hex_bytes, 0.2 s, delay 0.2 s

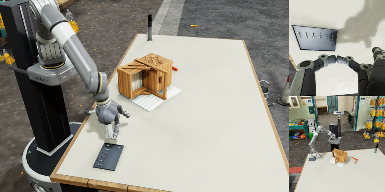R -126 776 878, 22 97 6, 14 -10 99, 0, tips 0 -13 158, 30 111 168, 0 8 160, -30 111 168. Base. Camera 855, 0 55 84, 100 0 0

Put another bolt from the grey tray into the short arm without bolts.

7839D06CB84B84570BFFF80080080080080C7F580080080080080E7F1800800800
